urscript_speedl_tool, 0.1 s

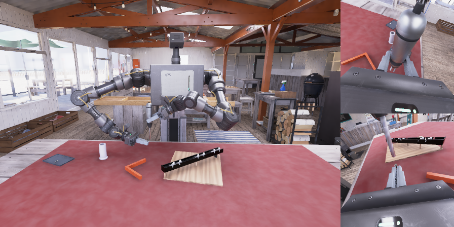R -148 450 1072, 95 23 -23, -23 0 -97, 2. L -125 300 1066, -88 48 -2, -3 0 100, 35. Base. Camera 527, 0 24 97, 100 0 0

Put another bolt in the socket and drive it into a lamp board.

speedl(in_tool([0.006, -0.002, 0.023, 0.00, 0.00, 0.00]), a=5) # right
rq_move(255) # right
speedl(in_tool([-0.015, 0.003, 0.006, 0.00, 0.00, 0.00]), a=5) # left
rq_move(254) # left
set_base([0.000, 0.000, 0.00])
